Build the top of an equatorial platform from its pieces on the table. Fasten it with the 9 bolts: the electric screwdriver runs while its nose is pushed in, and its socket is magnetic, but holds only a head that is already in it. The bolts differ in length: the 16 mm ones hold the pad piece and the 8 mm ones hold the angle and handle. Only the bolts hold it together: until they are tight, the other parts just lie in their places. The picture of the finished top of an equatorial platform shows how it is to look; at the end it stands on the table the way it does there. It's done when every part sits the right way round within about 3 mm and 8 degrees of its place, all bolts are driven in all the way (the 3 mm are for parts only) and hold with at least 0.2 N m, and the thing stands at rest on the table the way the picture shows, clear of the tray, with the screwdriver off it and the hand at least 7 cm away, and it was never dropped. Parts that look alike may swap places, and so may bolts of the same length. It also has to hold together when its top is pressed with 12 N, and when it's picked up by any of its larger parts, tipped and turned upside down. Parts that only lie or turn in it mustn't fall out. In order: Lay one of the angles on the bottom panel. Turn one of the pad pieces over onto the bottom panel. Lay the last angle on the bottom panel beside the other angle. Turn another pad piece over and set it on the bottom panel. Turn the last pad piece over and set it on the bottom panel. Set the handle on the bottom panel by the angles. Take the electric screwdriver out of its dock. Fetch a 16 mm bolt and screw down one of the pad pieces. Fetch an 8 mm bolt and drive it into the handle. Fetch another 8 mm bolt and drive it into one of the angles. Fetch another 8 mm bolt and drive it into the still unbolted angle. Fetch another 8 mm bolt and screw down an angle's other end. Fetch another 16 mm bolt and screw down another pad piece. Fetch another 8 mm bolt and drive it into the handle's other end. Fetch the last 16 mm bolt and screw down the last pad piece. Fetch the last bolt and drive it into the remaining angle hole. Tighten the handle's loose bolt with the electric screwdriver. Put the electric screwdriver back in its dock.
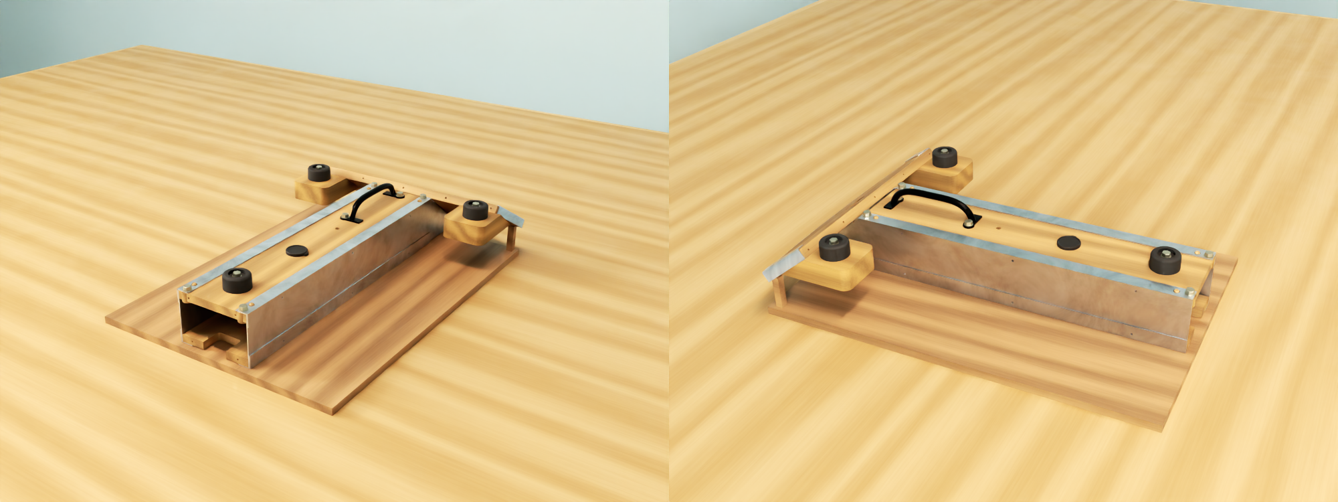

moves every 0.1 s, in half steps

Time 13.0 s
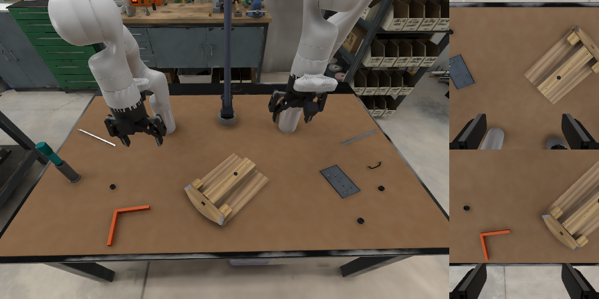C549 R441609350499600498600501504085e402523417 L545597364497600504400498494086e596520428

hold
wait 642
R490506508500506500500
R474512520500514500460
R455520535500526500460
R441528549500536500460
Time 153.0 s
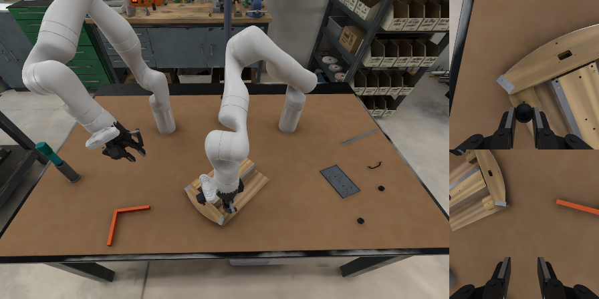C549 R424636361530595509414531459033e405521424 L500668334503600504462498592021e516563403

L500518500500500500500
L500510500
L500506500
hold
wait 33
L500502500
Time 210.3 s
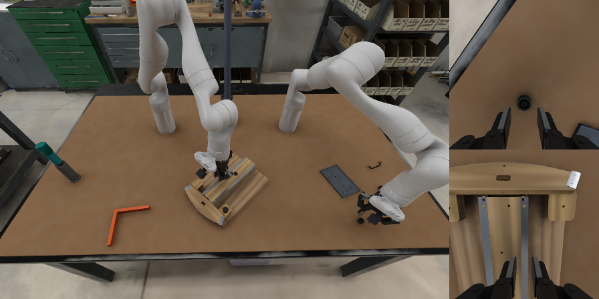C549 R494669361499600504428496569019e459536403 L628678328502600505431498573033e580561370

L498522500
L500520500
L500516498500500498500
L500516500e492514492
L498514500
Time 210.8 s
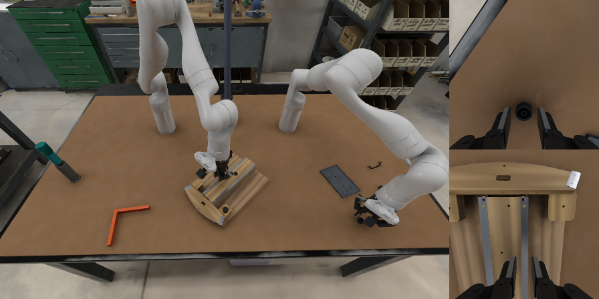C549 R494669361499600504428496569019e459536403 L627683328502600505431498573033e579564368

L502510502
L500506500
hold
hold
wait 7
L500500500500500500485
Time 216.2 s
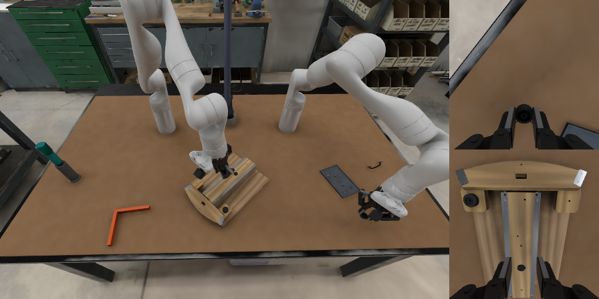C549 R498656356517598512427504568031e448534400 L623671328495600502429495570021e580556374

R533454449521498446500 L422446509487480540500
R533454447523496444500 L412450507487480546500
R535450445523496444500 L408450507487480550500
R537450445521498442500 L408452509489480550500e537470531
R537448445521500442500 L408448507489480550500
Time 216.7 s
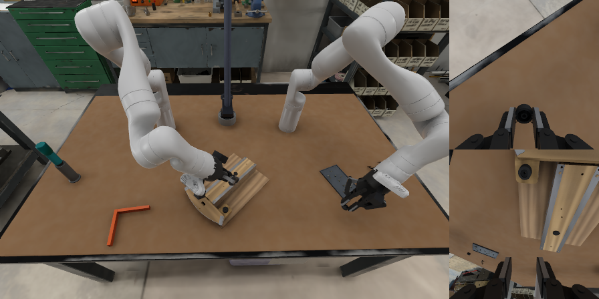C549 R507644343558575530432525569031e428545380 L601656330458590486423472558021e589544384

R535448447521500442500 L410448507491480552500
R535448447521500442500 L414446507493482554500
R533448445519500442500 L412448509495484554500
R533448447519500442500 L412448509497486554500
R535450449519502444500 L412448509497486556500e528512492
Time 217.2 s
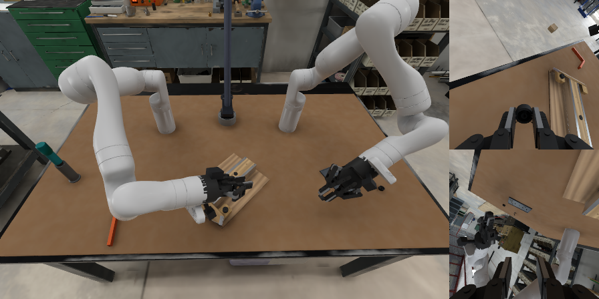C549 R516629329586532540449543574031e416569362 L579642332425560473435442548021e597541389

R543462465515502454500 L412450507497488556500
R556474487511502466500 L410450507499490556500
R556486505508502480500 L410448509499494556500
R542500509504502490500 L414448511501494556500
R524502506 L424456509501496550500
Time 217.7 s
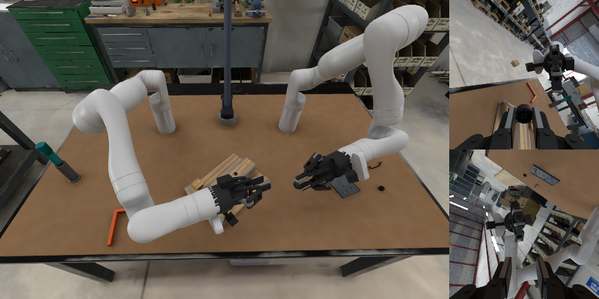C549 R528623326591506541462549579031e418584355 L557628335408518465467417545021e602546384

R518502510 L436464507501498542500
R510500504 L454474505501500532500
L470482504500500522500
L482490502500500512500
L488494502500500508500
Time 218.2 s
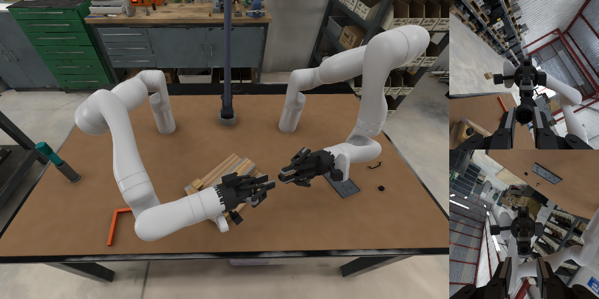C549 R531624327591505541462549579031e419584354 L547622336407495464488411544021e604553378

hold
L498500500
L500500500
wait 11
R502500502
R512502506
R522504512
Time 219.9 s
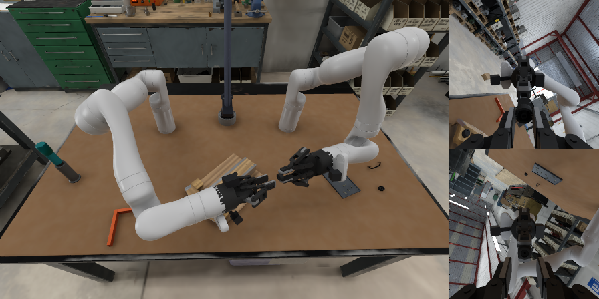C549 R532624327591505541462549579031e419584355 L546621336407493465490411544021e604554377

R524502514500498498500
R518502510
R516502506
R516502508
R512502506
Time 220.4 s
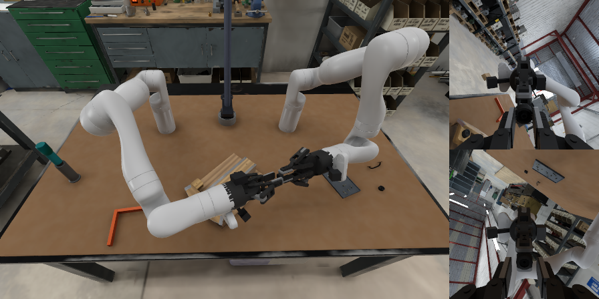C549 R537625330591504541462549578031e422585354 L546621336407493465490411544021e604554377

R508502504
hold
hold
hold
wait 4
R500498500500500500487
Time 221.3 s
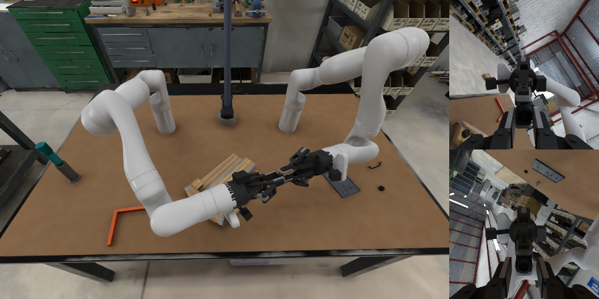C549 R538625330591504541462549579031e423585354 L546621336407493465490411544021e604554377

hold
hold
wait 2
R500500500502500500496
hold
R500500500500500500500
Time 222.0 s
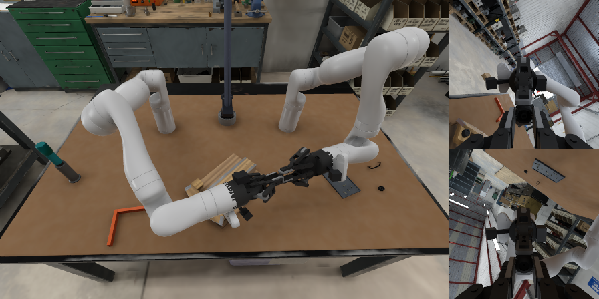C549 R538625330591504541462549579021e423585354 L546621336407493465490411544021e604554377

hold
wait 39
L500500500500500500514
L500500500500500500512
hold
hold
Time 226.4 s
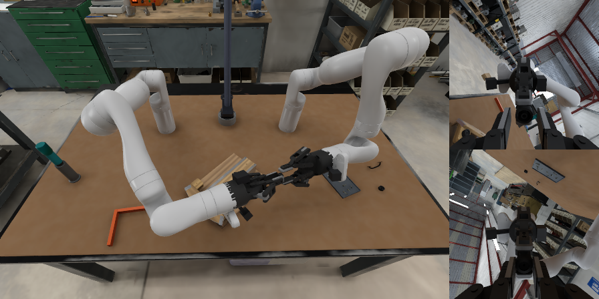C549 R538625330591504541462549579021e423585354 L546621336407493465490411544033e604554377

hold
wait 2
L512500504
L528502512e536502507
L550508519502500496500
L564512525506502492500
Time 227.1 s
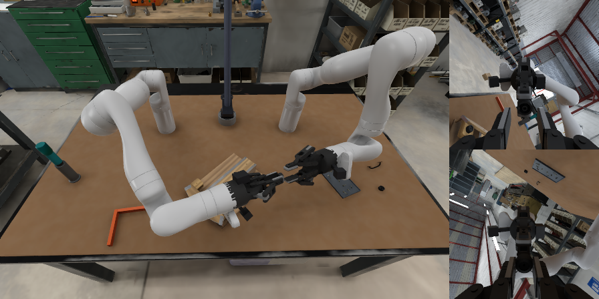C549 R538625330591504541462549579021e423585354 L551622338407494464489410543033e610553379

R492506504498500506500 L580516525510500484500
R478516510494500514500 L592528523516500476500
R458526517490500526500 L598534520520500470500
R438538525487500538500 L600536518523500466500
R427544533483502548500e483396554 L598536518523500464500
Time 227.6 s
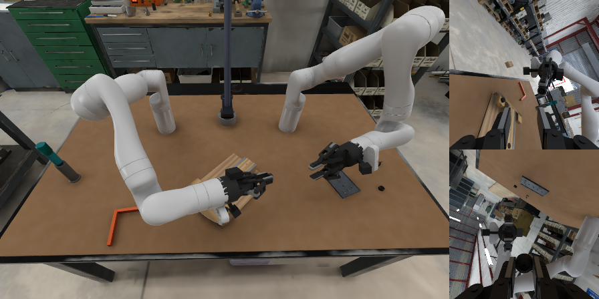C549 R530630334589522540454546576021e420573359 L574628344408520465469410530033e615545389

R421548537481502552500 L598538518523500462500
R417550537479502554500 L600538518523498462500
R415550537479500554500 L602536518523498462500
R417548539481500554500 L602536518523496462500
R415550537479502554500 L602538518523496462500
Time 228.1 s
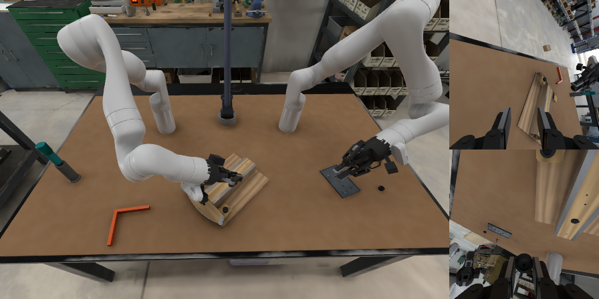C549 R508643344568567530437533570021e421546378 L600638348422555471440421511033e613539395

R417550537479502554500 L602536518523496462500
R417550535479504556500 L602536520523496462500
R415550537479504556500 L600534518523496462500
R415550537477504554500 L602536518521496462500e474506482
R421548533477502550500 L602536518521496460500
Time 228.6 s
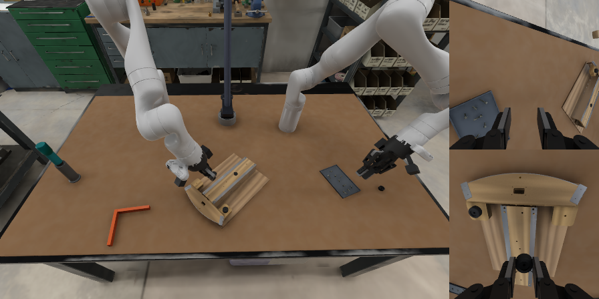C549 R484657353529595513428513568021e434531399 L625647353446582482417444494033e609539394

R430544531479502546500 L602536518521494460500
R448544525485502536500 L602536516521494460500
R468544517490502524500 L604536518521494460500
R484542508496500512500 L600536518519494460500
R496536504498500506500 L600536518517492460500
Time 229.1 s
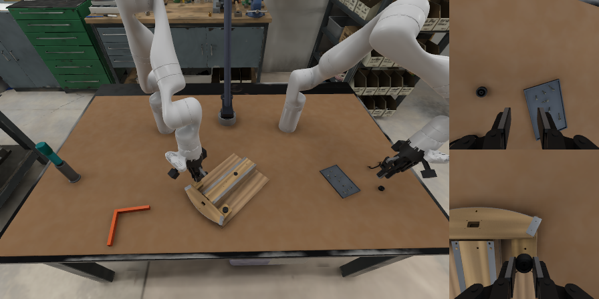C549 R472668359503600501427501569021e446530405 L651658357478598496404478481033e605544387

R500526502 L584544515515494468500
R500518502 L558552511512496476500
R500510500 L532554505506498486500
L512542502502500492500
L504528500
